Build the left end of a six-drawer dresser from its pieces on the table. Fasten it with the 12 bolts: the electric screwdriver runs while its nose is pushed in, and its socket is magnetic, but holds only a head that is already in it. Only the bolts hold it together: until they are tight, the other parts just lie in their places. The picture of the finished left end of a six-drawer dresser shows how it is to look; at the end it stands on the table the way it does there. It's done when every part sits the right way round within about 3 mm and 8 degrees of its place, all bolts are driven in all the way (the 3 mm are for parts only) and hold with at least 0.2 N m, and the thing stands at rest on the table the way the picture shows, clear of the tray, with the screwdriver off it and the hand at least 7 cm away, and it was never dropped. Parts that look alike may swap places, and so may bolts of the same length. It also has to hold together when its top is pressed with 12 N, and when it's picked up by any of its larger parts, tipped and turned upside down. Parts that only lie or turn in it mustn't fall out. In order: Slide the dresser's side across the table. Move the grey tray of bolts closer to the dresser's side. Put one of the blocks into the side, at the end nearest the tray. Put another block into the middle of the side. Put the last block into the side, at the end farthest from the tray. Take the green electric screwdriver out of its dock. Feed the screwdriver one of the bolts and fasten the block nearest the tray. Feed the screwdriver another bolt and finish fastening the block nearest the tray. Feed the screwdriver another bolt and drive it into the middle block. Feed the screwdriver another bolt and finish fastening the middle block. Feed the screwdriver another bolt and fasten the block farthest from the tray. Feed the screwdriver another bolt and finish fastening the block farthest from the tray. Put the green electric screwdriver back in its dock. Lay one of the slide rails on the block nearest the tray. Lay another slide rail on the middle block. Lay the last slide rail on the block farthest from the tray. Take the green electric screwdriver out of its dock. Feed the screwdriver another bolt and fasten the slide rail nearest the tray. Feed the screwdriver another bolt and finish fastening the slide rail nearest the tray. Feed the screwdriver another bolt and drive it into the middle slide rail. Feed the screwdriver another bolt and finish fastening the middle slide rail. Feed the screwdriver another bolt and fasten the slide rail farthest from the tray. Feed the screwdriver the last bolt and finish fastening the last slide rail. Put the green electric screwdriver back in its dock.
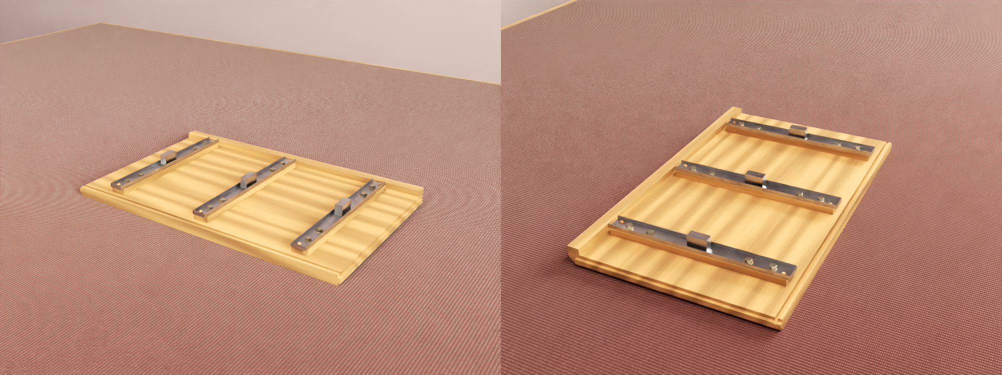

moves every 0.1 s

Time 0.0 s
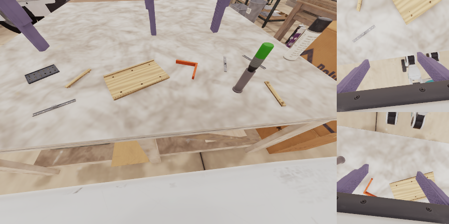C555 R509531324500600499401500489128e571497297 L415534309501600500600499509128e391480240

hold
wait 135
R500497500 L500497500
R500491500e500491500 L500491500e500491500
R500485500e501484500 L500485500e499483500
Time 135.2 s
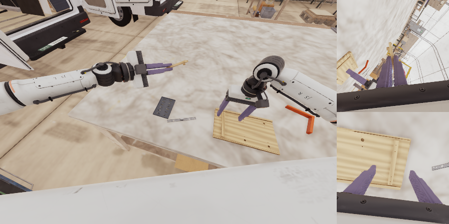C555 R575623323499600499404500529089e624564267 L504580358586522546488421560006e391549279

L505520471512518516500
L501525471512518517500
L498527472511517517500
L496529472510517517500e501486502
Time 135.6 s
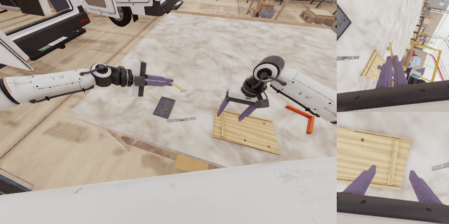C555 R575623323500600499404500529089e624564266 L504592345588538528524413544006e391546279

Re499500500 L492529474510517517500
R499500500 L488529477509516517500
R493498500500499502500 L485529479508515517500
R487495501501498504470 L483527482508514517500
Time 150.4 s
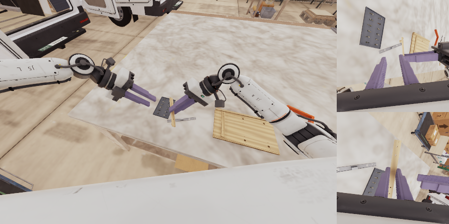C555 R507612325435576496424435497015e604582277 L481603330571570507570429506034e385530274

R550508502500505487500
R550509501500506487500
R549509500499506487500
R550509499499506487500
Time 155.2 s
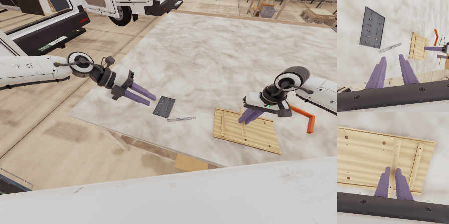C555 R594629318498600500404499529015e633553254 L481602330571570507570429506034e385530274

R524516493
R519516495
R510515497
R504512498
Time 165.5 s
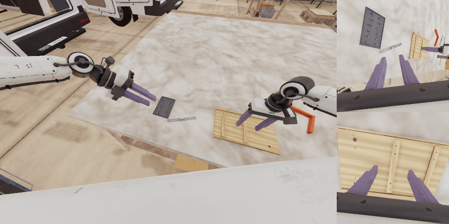C555 R601632315499600500404499529090e635548249 L481602330571570507570429506034e385530274

R501470500
R500478500
R500487500
hold
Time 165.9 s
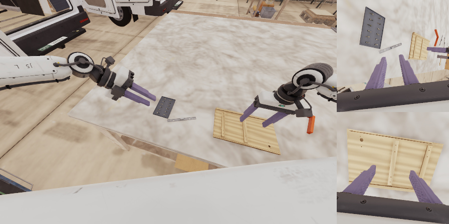C555 R601622315499600500404499529090e636544248 L481602330571570507570429506034e385530274

hold
hold
hold
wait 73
R500499500500501500538 L500499500
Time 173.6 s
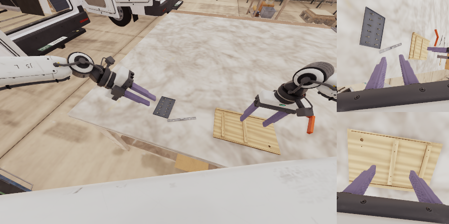C555 R601622315498600500404499529090e636544248 L481602330571570507570429506034e385530274

R501497501500504500500 L500497499
R503495502499508500500 L499493499
R506492503499514500500 L499486500
R509489505499520500500 L500481500
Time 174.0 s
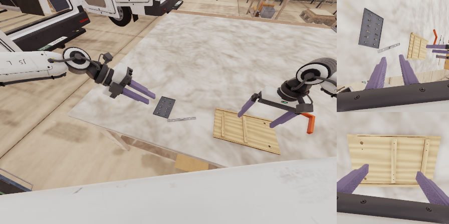C555 R603619316498600499411499545128e636544248 L481597330571570507570429506034e385528273

R512485506499526501500 L500480500
R513483508499530501500 L500482500
R514482508499531501500 L500486500
R515482507499531501500 L500491500
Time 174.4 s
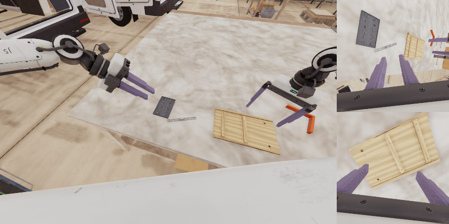C555 R610612320496600499440499580128e636544249 L481590330571570507570429506034e384525272

R515482506498532501500
R515481507499532501500 L500499500
R514482507499531501500
R515482506499532501500
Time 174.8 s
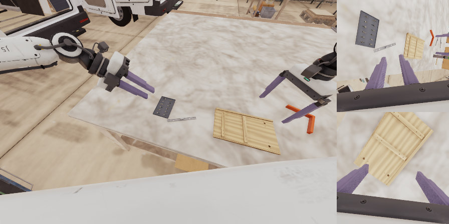C555 R616603322493600499486500599128e636543250 L481590330571570507570429506034e384524272

R515482506500532501500
R515481507500531501500
R515481506500531501500
R516481506500532501500
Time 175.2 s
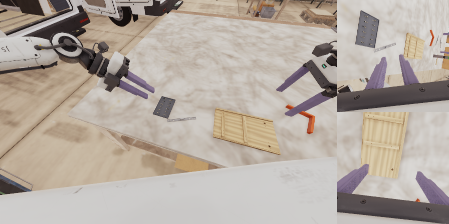C555 R623595324492600503535500594128e636543250 L481590330571570507570429506034e384524272

R516481506500532501500
R516481507500532501500
R516482506501532501500
R517483505501531501500
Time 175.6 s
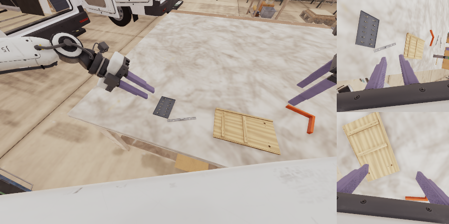C555 R630587327492599507576501566128e635543251 L481590330571570507570429506034e384524271

R518482505501531501500
R517483505501532501500
R518483504501532500500
R517482503502530500500
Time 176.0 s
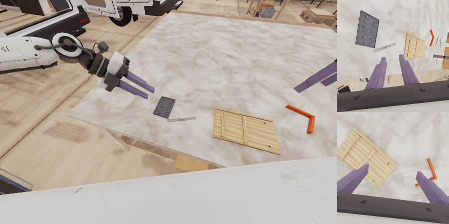C555 R638579328495599512598502522128e635542253 L481590330571570507570429506034e384524272

R515484503502526500500
R512488503501521500500
R508493503500515500500
R505496501500509500500
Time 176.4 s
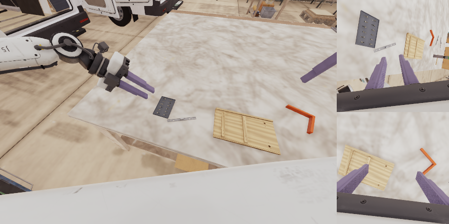C555 R642574330499599515600502493128e634542255 L481590330571570507570429506034e384524272

R502498500500504500500
hold
hold
hold
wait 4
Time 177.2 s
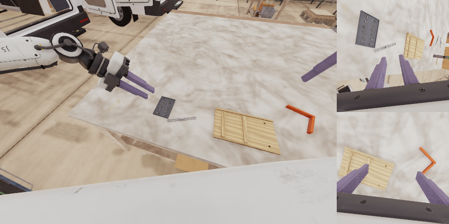C555 R643574330499599515600502491128e634543256 L481590330571570507570429506034e384524272

B500500498
R503500498 L502500500500501500500 B500500494
R506500494500501500500 L505500501 B500500489
R508500490500502500500 L508500501500502500500 B500500483
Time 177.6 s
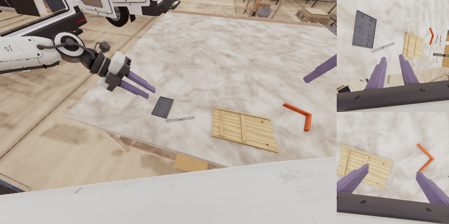C555 R644574328499599515599502490128e634542255 L482590330571570506570429505034e384525272

R509500488500503500500 L510500501500502500500 B500500477
R510500488501503500500 L511500502500502500500 B500500472
R510499488501502500500 L510500502500503500500e509497508 B500500467
R509499488500502500500 L510500501 B500500462
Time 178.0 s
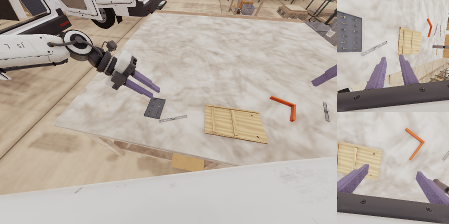C555 R649573322500599515599502486128e636537248 L487590331571570503570429502034e387524274

R509500488500502501500 L509499501501502500500 B500500457
R508500488500502501500 L509500501500502500500 B500500452
R508500488500502500500e501491487 L509500501500502500500 B500500447
R508500489500502500500 L509500501500502500500 B500500444
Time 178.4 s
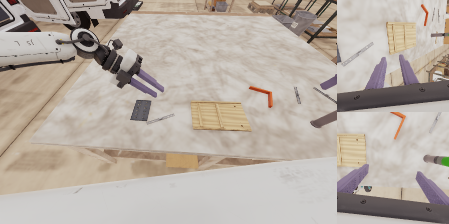C555 R652573317500599515598502483128e637530242 L491589331571570501570429500034e390524276

R507500490500502500500 L508500501500502500500 B500500440
R506499491500502500500e501496492 L507500500 B500500436
R506500491500502500500 L507500500500501500500 B500500432
R506500492 L507500500500502500500 B500500430
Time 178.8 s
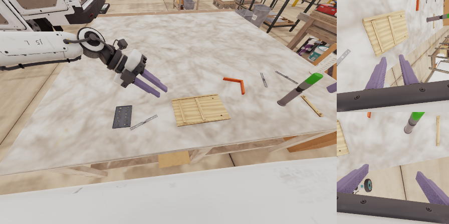C555 R655574313501599516598503480128e637528238 L494590331571570499570429498034e392525278

R505501491499501500500 L506500500 B500500427
R504500492499502500500 L505500501501501500500 B500500424
R504499493e500500495 L505500500501501500500 B500500422
R504500494500501500500 L505500500500501500500 B500500421
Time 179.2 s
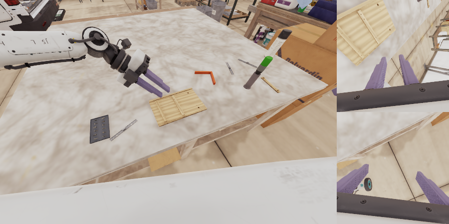C555 R657574310501599515598503478128e637527236 L496590331571570498570429497034e394525279

R503500496 L504499500 B500500419
R503500496500501500500 L503500500500501500500 B500500417
R502500496 L502500500 B500500417
R501500497 B500500417
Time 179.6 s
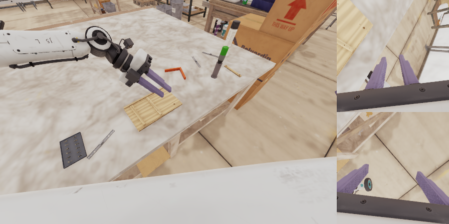C555 R658574308501599515597503477128e636526234 L498590331571570497570429496034e395526280

Re500503500 L500500500 B500500417
B500500417
B500500418
R500499501 B500500419
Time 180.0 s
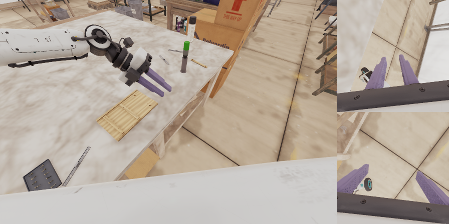C555 R658573308501599515597503477128e637526234 L498589331571570497570429496034e395525280

R499499502 L498500500 B500500421
R498500503 L497500500 B500500423
R497500504500499499500 L497500500500499500500 B500500425
R497500505 L497500500 B500500427
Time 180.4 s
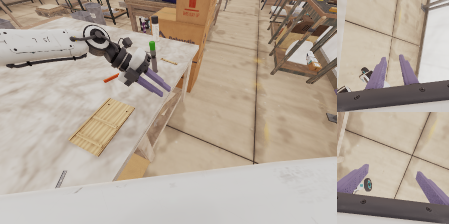C555 R657573310501599515597502478128e637527235 L497589331571570497570429496034e395525280

R497500505500499500500 L496500500500499500500 B500500430
R496500506 L495500499500498500500 B500500433
R495500507499499500500 L494500499 B500500436
R495500507499498500500 L494500500501499500500 B500500440
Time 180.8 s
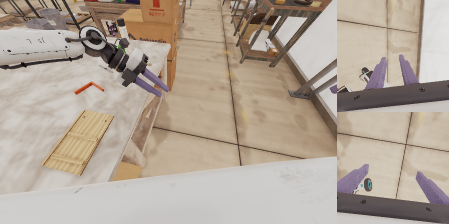C555 R655573313501599515598502479128e637529237 L494589331571570498570429498034e394525279

R495500508500498500500 L493500500501498500500 B500500445
R493500509500498500500 L493499500500498500500 B500500449
R493500510500498500500 L492499500500498499500 B500500453
R493500511500498500500 L492500500500498499500e494497495 B500500458
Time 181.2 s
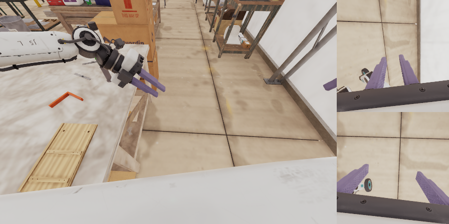C555 R653573317500599515598503482128e637531241 L491589331572570501570428500034e391525277

R493500510500498500500 L492501499500498500500 B500500463
R492500511500498500500 L491500499500498500500 B500500468
R492500511500498499500 L491500499500498500500 B500500473
R491500511500498499500 L491500499500498500500 B500500478
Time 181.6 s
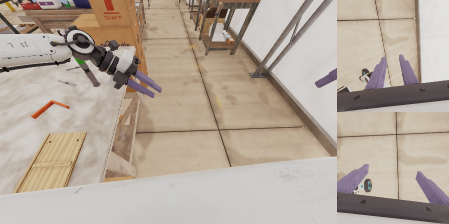C555 R649573321500599515599502486128e637535245 L487590331571570503570429502034e389524276

R491500512500498500500 L491500499500498500500 B500500483
R491500512500498500500 L490500499500497500500 B500500489
R490500512500497500500e496512518 L490500499500497500500 B500500495
R490500512500497500500 L490500498500498500500 B503500499
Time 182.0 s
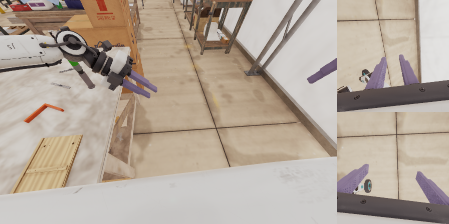C555 R645573327499599515599503490128e636538251 L483589330571570506570429504034e386524273

R492500511 L491500498499498500500 B510500500
R495500508500499500500 L494500500 B520500500
R497501504 B531500500
R498502503 L499501501500500500500 B540500500
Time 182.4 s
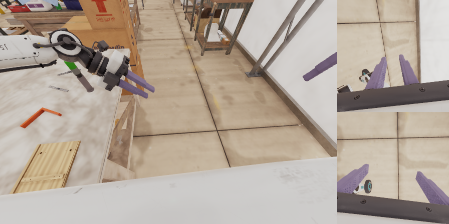C555 R643572330499599516600503491128e635540253 L481589330571570507570429506034e384524270

B548500500
R500501501 B554500500
L500501501 B559500500
B563500500
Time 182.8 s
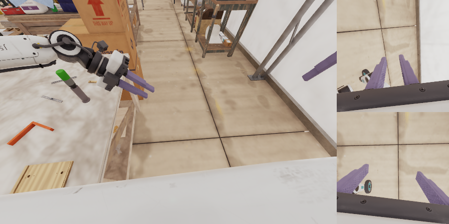C555 R643573330499599515600503491128e635540251 L481589330571570507570429506034e384524268

R500500500 B565500500
B566500500
B565500500
B562500500
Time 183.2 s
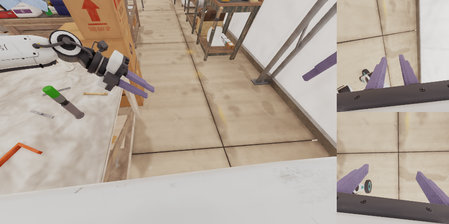C555 R643573330499599515600502491128e635540251 L481589330571570507570429506034e385524268

B558500500
B552500500
B545500500
B537500500
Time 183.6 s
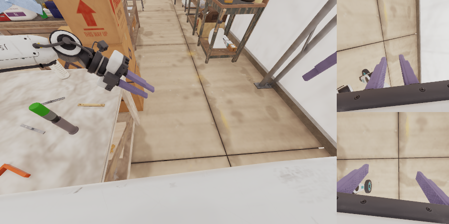C555 R643573330499599515600502491128e635540252 L481589330571570507570429506034e384524269

B529500500
B519500501
B509500501
R499499499 L499499498 B502500502
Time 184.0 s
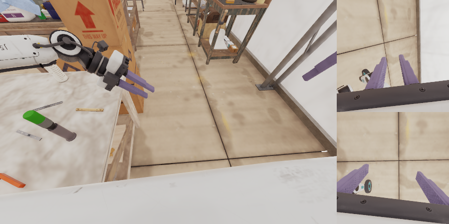C555 R643573330499599515600502491128e634540254 L481589330571570507570429506034e384524271

R498499501500499500500 L498499498 B499500506
R495500507e496507511 L495500499500499500500 B499500513
R491500512500498500500 L491500499500497500500e494495493 B500500521
R487500514500497500500e493506517 L488500498500497500500 B501500527
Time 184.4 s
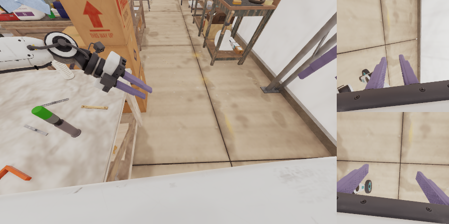C555 R640573333498599515600503494128e634542257 L478589329571570509570429508034e383524271

R488500513500497499500 L488500498500497500500 B501500532
R489501512500497499500 L489501498500497500500 B500500538
R489499512500498500500 L490499498500498500500 B500500544
R488499511500498500500 L490500497500498500500 B500500549
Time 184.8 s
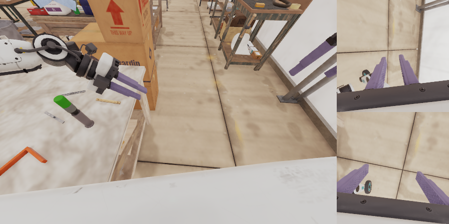C555 R635573339498599515600503498128e631544263 L473589328570570512569429510034e380524268

R489500512500497500500 L490500498500497500500 B500500554
R489500511500497500500 L490500498 B500500559
R490500510 L491500497500498500500 B500500564
R491500509500498500500 L492500497500498500500 B500500567
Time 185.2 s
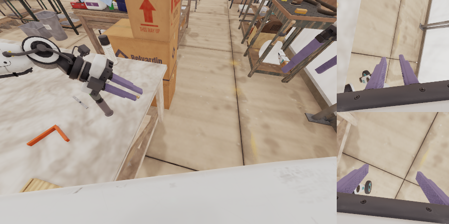C555 R630573344497599514600503501128e628545268 L469589327570570515569428513034e378524265

R491500508500498500500 L493500498500498500500 B500500570
R492500507 L494500498 B500500574
R493500507501499499500 L494500498500499500500e497496495 B500500577
R494500506501498499500 L494500498500498500500 B500500579
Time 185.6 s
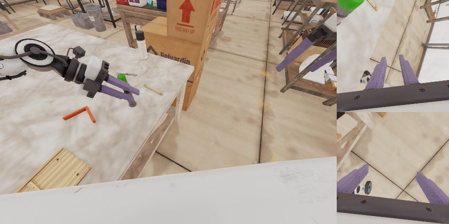C555 R627574347497599515600502504128e627546270 L466590326570570516568428514034e376524262

R495500504 L496500498 B500500580
R496500503500499500500 L497501499 B500500581
R497500503 L497500500 B500500582
R498500502 B500500582
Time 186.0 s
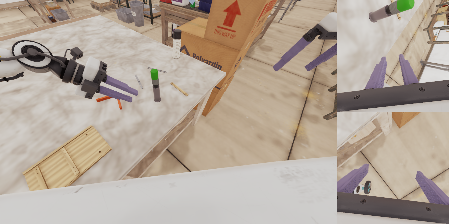C555 R625574348497599514600502505128e626545272 L465590326570570517568428515034e375524261

R499499501 L499500499500499500500 B500500582
L500500499 B500500581
R501500499 B500500580
R502500498 L502500501500501501500 B500500578
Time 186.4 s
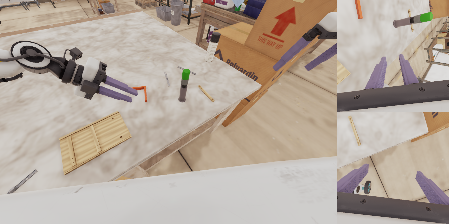C555 R625574348497599514600502505128e626545272 L464590326569570517568428516034e375524261

R503500497 L503500501 B500500575
R505500496500501500500 L504499501500501500500 B500500573
R505500495 L505499501 B500500570
R506500495501501500500 L505500502500501500500 B500500566
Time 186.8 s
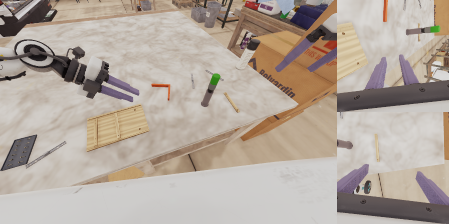C555 R627574346497599514600502504128e626545271 L466590326570570517568429515034e376524262

R508500493501502500500 L506501502500502500500 B500500561
R509500492500502500500 L507500502500502500500 B500500557
R509500492500502500500 L508500502500502500500 B500500552
R509500491500502500500 L508500502500502500500 B500500547
